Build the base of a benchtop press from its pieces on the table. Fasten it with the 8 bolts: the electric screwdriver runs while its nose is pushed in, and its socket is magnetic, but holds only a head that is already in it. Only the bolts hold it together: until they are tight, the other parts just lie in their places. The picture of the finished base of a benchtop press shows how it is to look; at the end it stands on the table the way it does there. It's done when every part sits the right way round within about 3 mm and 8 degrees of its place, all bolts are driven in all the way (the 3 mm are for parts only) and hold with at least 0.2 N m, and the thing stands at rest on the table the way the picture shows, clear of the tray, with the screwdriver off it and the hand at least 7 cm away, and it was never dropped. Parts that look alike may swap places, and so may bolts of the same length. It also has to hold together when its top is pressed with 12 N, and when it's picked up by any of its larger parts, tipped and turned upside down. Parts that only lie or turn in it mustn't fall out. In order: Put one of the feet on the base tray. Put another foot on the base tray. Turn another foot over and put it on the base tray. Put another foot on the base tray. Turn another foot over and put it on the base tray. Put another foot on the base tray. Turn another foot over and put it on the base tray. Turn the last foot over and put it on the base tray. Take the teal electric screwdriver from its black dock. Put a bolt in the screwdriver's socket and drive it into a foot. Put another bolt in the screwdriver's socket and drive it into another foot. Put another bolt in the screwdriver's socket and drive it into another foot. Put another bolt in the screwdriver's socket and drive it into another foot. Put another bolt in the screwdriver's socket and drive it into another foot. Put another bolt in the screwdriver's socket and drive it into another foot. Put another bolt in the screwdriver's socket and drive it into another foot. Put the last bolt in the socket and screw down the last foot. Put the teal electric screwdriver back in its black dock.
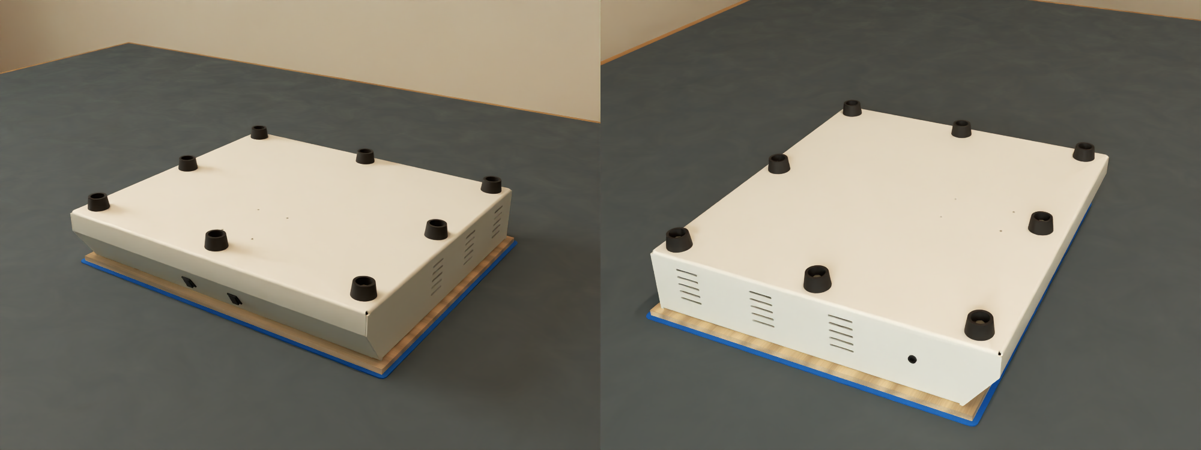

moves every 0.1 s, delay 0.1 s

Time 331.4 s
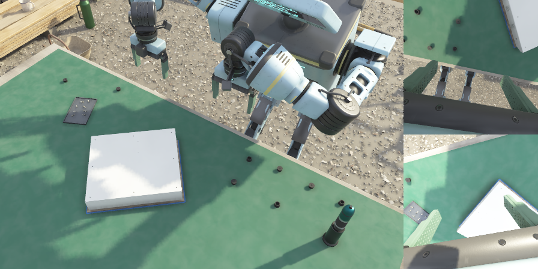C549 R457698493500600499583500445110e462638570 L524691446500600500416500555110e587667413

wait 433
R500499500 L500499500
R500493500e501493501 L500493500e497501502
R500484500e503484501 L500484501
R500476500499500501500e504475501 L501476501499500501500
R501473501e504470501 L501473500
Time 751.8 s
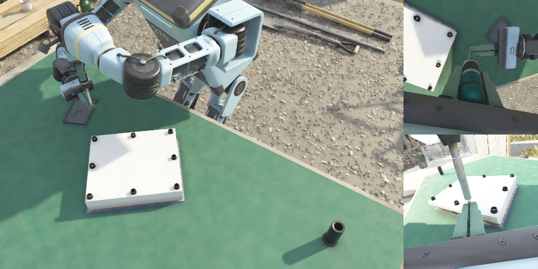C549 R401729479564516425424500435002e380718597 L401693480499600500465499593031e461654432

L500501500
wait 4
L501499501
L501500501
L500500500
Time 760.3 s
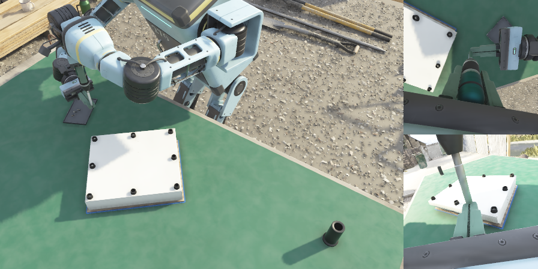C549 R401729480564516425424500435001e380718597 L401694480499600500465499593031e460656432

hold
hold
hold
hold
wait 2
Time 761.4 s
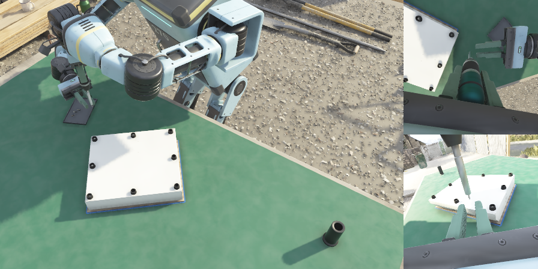C549 R398729482564517425424499435016e380717598 L403692478499600500464499593031e462653431

R488509510489491518500 L521501462500495500500
R492508507486488525500 L525507457500494500500
R494506505483486529500 L527509455500494500500
R495507505482486529504 L528511455500494499500
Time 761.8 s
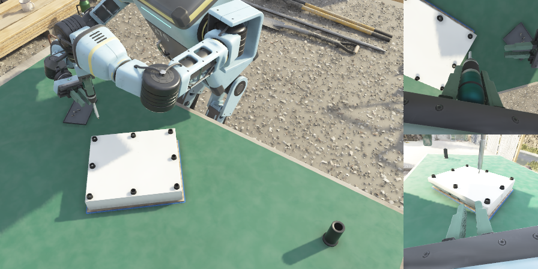C549 R393733487569525432443461428016e379717598 L413694459498600500457499590031e478654418

R495506505482486529500 L527509456500494499500e539505479
R495507505483484528497 L526509456500493500500
R495507504483483527500 L526508455500493500500
R495508504482482526500 L526509454500494499500
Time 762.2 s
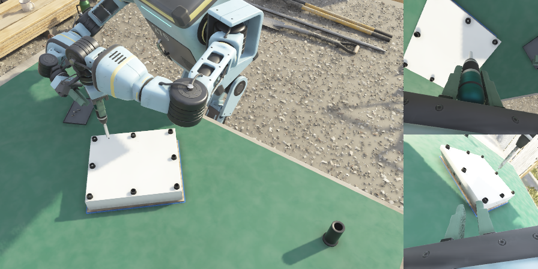C549 R391736489571537440483426434017e378716595 L425699440499600501448499585031e495657409

R495507505482481526500 L526508453500494500500
R494507505482481526500 L526508454500494500500e538503491
R494507505482480526500e493494495 L526509455499494500500
R495508505483479525500 L526509456499494500500
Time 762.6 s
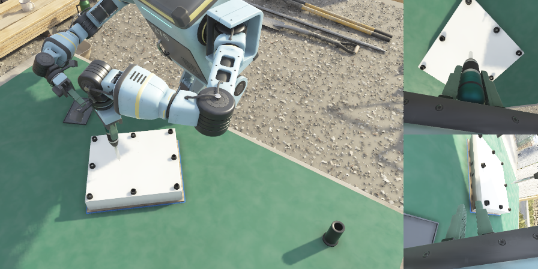C549 R389739491570550449531414459017e376715592 L436703420499600500441499580031e512660405

R494507505483478524505 L523509461500494500500
R495508505484477523500 L519509467500495500500
R494508505484476522500 L514509475500496500500
R494508505484475522500 L509510484
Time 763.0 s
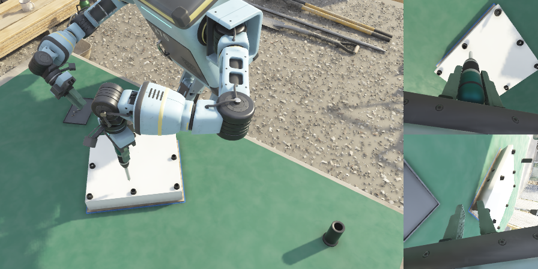C549 R387742493566562458567426496022e374713589 L444707405498600500435499576031e522662404

R494508505484475522500 L505512491
R494507504485474521500 L502511496
R493507505486473520500 L501508499
R493506505487472520503
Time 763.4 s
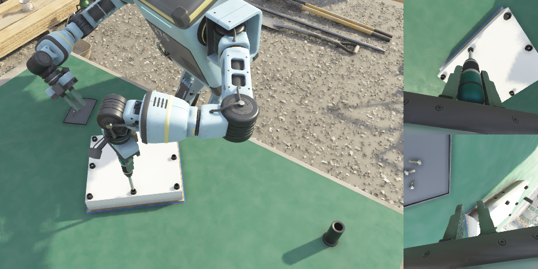C549 R384745495559574467579453540022e373711587 L446712403499600500434499576031e523664405

R493506505488471519500 L500500500
R493506504488471519496
R493507504488470518500e494491496
R493507505490469518500
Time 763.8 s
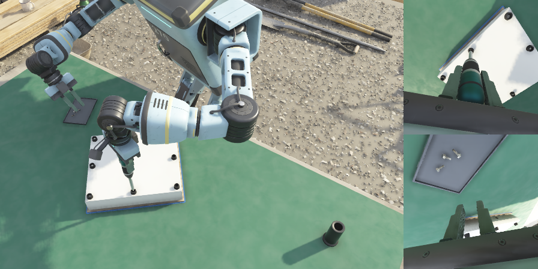C549 R382747497551583476566481573022e371709585 L446712402499600500434499576031e523664405

R493507506491469517500
R493507506492468516500
R492507505493467515500
R492506505494467515504
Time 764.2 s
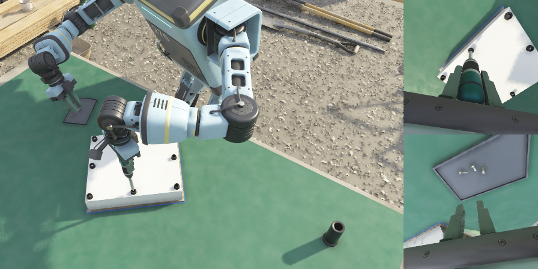C549 R378751499537592487521506598022e369705583 L446712402499600500434499576031e523664405

R492506505495467515500
R492506505496467514500
R492507505498466513500
R492506505499465512500
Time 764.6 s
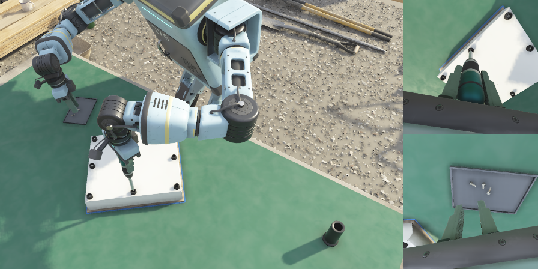C549 R374754502521598496470510595026e367703581 L446712402499600500434499576031e523664405

R492505504500467511500
R493504503501471510500
R495504503501477509503
R496503502500483507500
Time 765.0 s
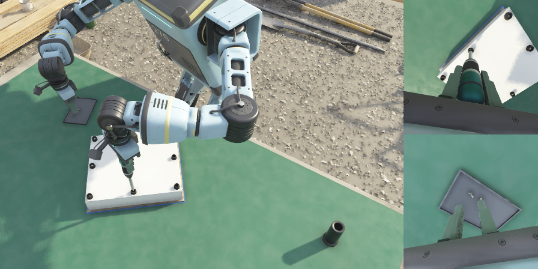C549 R371756503506600503432502573026e366700579 L446712402499600500434499576031e523664405

R497502502500489504500
R499500501500495501495
hold
hold
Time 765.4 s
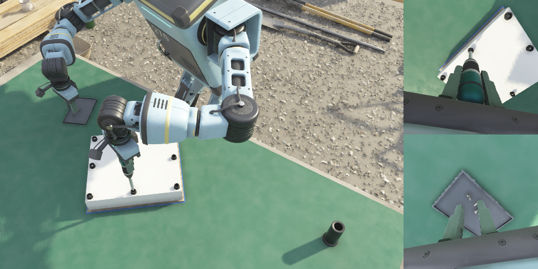C549 R371756504502600503425500566024e366700579 L446712402499600500434499576031e523664405

R500500500
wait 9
L499502501
L499505501
L499505501
hold
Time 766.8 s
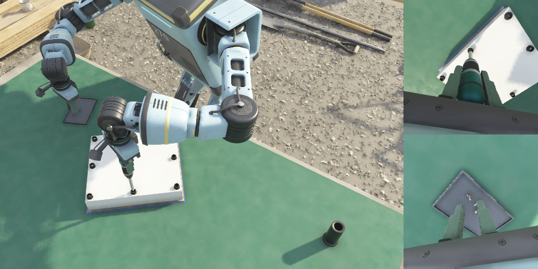C549 R371756504503600503425500566024e366700579 L445714403499600500434499575031e523665405

hold
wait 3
L499499501
L499500501
L500500500
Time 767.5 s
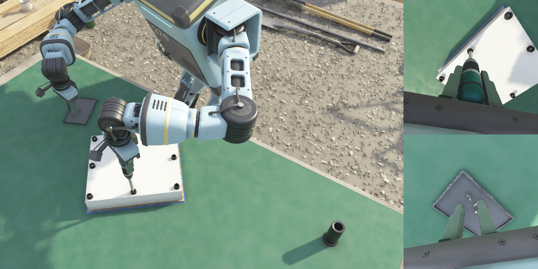C549 R371756504503600503425500566024e366700579 L445714403499600500434499575031e523665405

L502501499
L503500499
L502500499
L500500500
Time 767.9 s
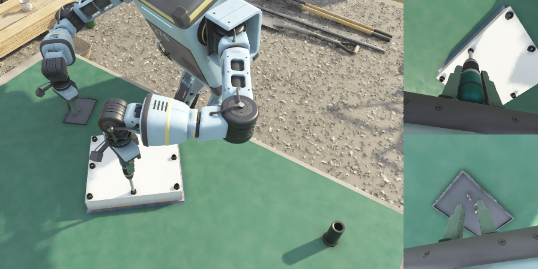C549 R371756504503600503425500566024e366700579 L446714403499600500434499576031e523665405

L498501500
L498500499
L498500498
L499500499
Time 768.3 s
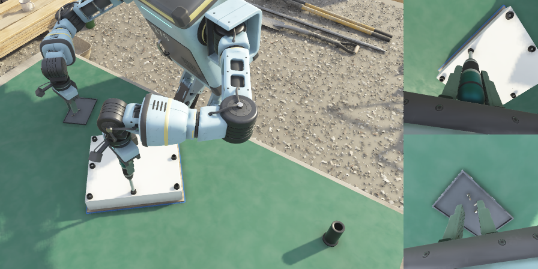C549 R371756504503600503425500566024e366700579 L445714402499600501434499575031e523665405

L500500501
L500500503
hold
L500500501
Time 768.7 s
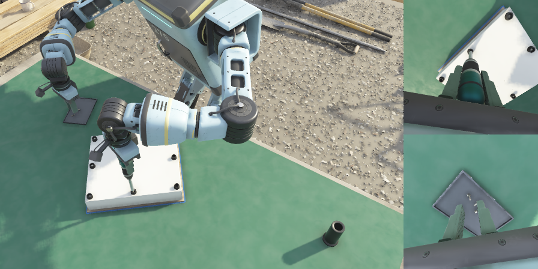C549 R371756504503600503425500566024e366700579 L445714403499600500434499575031e523665405

L501500499
hold
hold
hold
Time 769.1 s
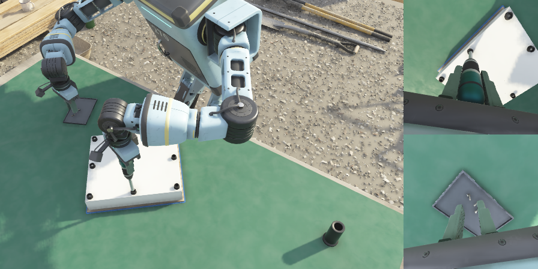C549 R371756504503600503425500566024e366700579 L445714403498600500434498576031e523665405

hold
hold
hold
hold
L500499500
L500498500
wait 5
L499499500
L498500499
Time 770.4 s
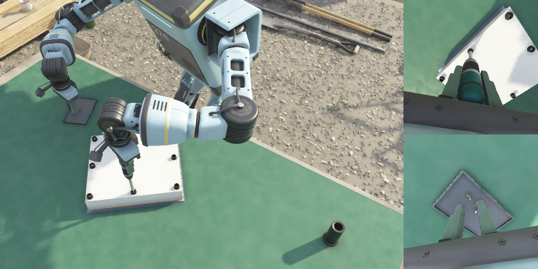C549 R371756504503600503425500566024e366700579 L445714403499600500434499575031e523665405

hold
L501501500
L502501501
L503501502
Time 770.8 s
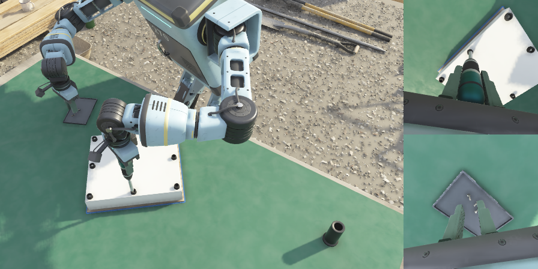C549 R371756504503600503425500566024e366700579 L445714402498600500434499576031e523665405

hold
L500501500
L499500498
L500500497
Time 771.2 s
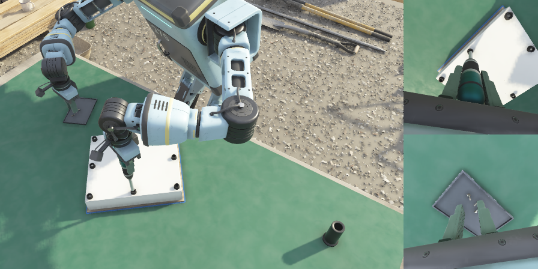C549 R371756504503600503425500566024e366700579 L445714403498600500434499576031e523665405

L501500498
L500500500
L499500501
L498500501
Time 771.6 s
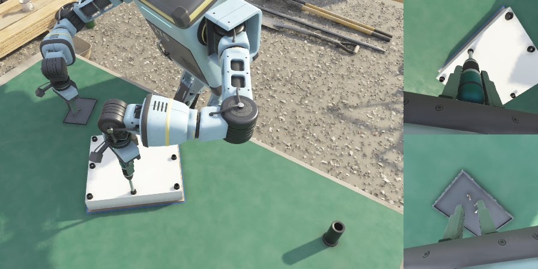C549 R371756504503600503425500566024e366700579 L445714402498600501434498575031e523665405

hold
L500499500
hold
hold
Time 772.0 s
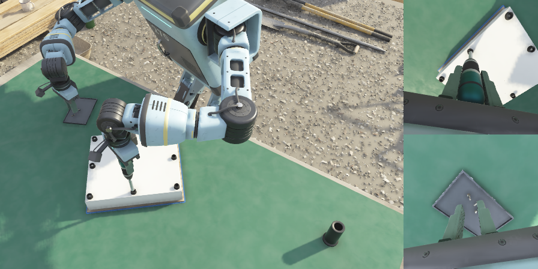C549 R371756504503600503425500566024e366700579 L445714403499600500434499575031e523665405

hold
L500499500
Le495536504
hold
L502502499
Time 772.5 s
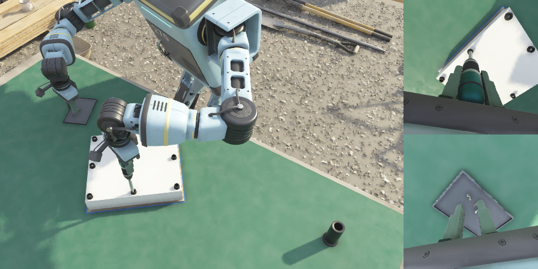C549 R371756504502600503425500566024e366699579 L445714403498600500435499576031e522673405

L501501498
hold
L500500501
L499500502
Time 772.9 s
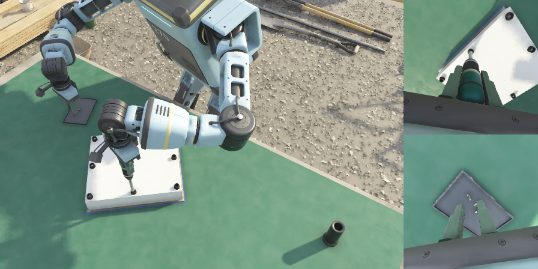C549 R371756504503600503425500566024e366700579 L445715402499600501434499575031e522674406

hold
hold
L501500499
hold
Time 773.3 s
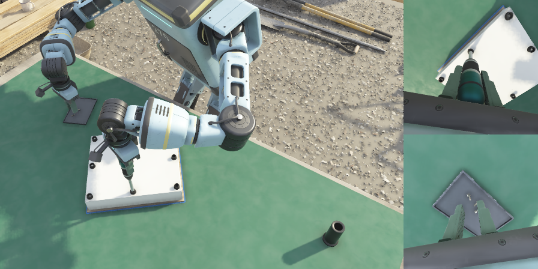C549 R371756504503600503425500566024e366700579 L445715403499600500434499576031e522674406

hold
hold
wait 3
L500500500
L500501500
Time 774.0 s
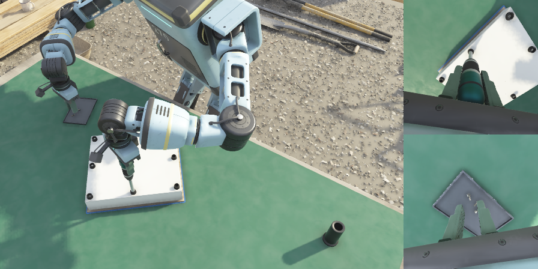C549 R371756504503600503425500566024e366700579 L445715402499600500434499576031e522675406

L501502499
hold
L500501501
L499501502
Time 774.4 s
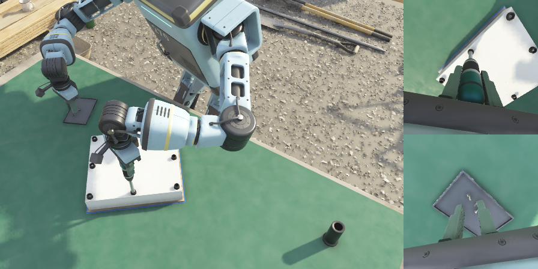C549 R371756504503600503425500566024e366700579 L445716402498600500434499575031e522675406

L498501502
hold
L500501500
L502501500
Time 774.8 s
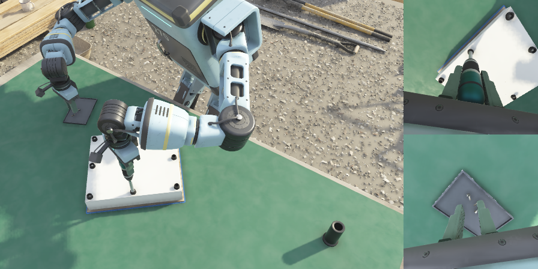C549 R371756504503600503425500566024e366700579 L445716403499600500434499576031e522675406

L503500501
hold
L500500500
L499500498
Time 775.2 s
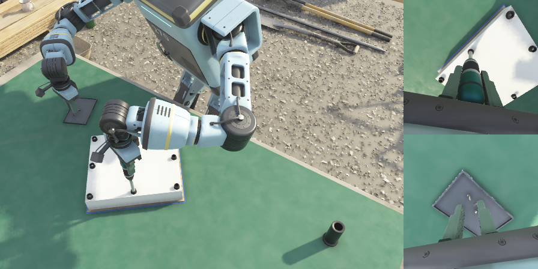C549 R371756504503600503425500566024e366700579 L446716403498600500434499576031e522675406

L499500497
hold
L500500500
L500500501
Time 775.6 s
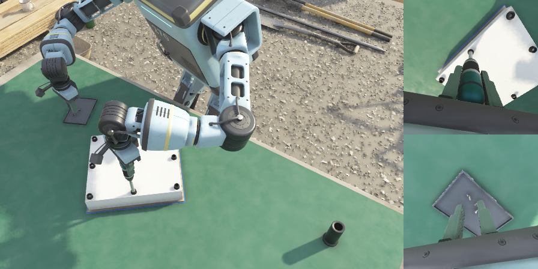C549 R371756504503600503425500566024e366700579 L445716402499600501434499576031e522675406

hold
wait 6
L499502500
L499503500
hold
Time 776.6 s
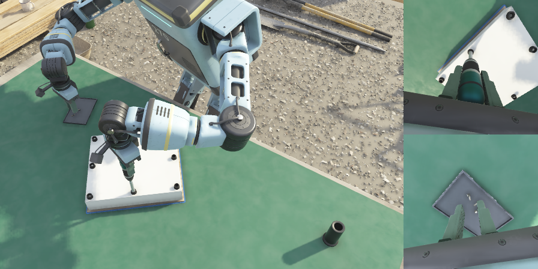C549 R371756504503600503425500566024e366700579 L445716403499600500434499575031e522675406

L500503500
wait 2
L500503500
L500504500
L500505500
hold
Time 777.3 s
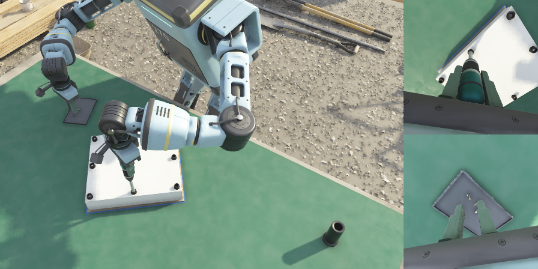C549 R371756504503600503425500566024e366700579 L445717403499600500434499575031e522675406

hold
L500505500
hold
hold
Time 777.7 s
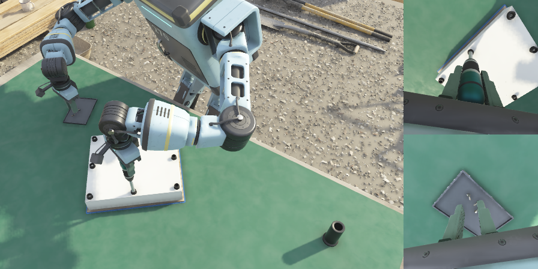C549 R371756504503600503425500566024e366700579 L445717403499600500434499575031e522675406

hold
L500505500
hold
hold
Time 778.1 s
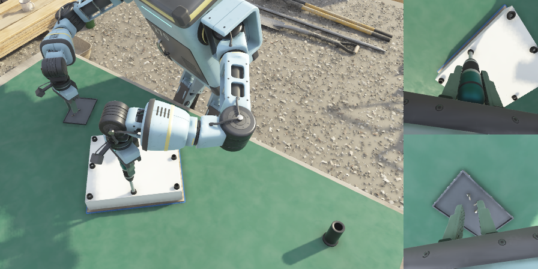C549 R371756504503600503425500566024e366700579 L446717403499600500434499575031e522676406

hold
L499505500
hold
L500505500500500500500
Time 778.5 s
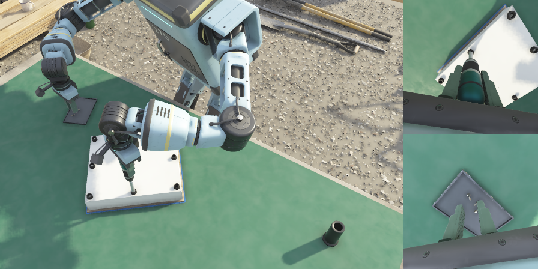C549 R371756504503600503425500566024e366700579 L445717403499600500434499575031e522676406

hold
hold
hold
hold
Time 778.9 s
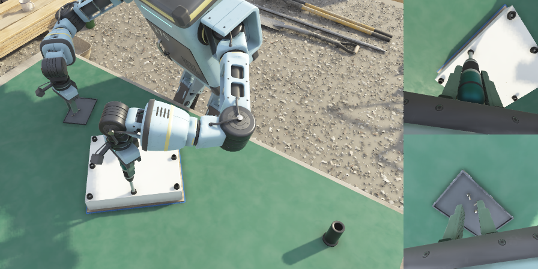C549 R371756504503600503425500566024e366700579 L445717403499600500434499575031e522676406

L500505500
hold
hold
L500505500
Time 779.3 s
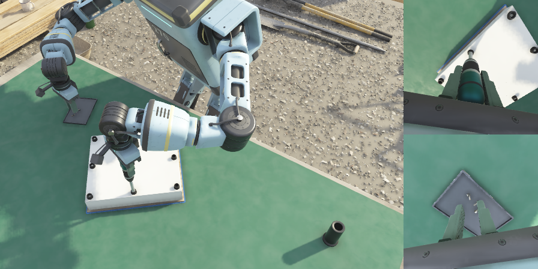C549 R371756504503600503425500566024e366700579 L445718403499600500434499575031e522676406

hold
hold
hold
L500505500
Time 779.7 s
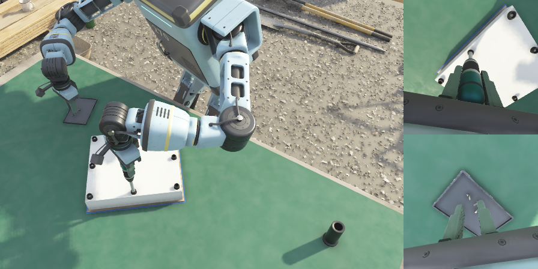C549 R371756504503600503425500566024e366700579 L445718403499600500434499575031e522676406

hold
hold
L500505499
hold
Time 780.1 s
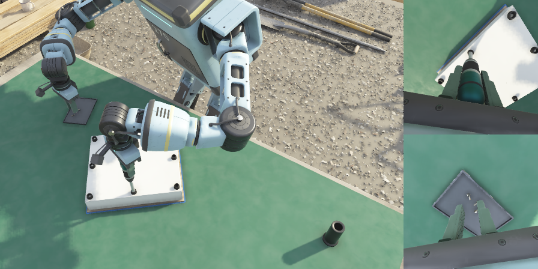C549 R371756504503600503425500566024e366700579 L445718403499600500434499575031e522676406

hold
L500505500
hold
R499504498500500500491
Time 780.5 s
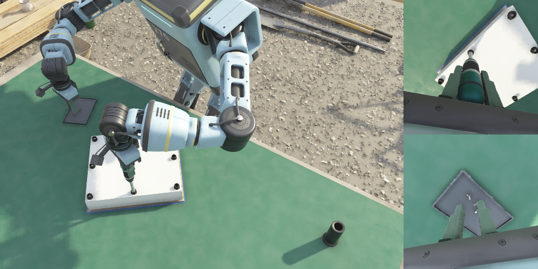C549 R371756504503600503425500566024e366700579 L445718403499600500434499575031e522676406

R496510496
R496513495500500500495
R497512496
R498510498 L500505500
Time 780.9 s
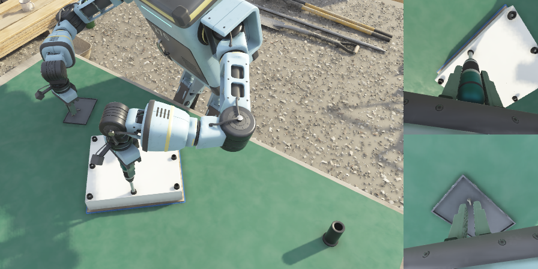C549 R369760502503600503425500566012e367701577 L445718403499600500434499575031e522676406

R499509499
R500506499
hold
hold
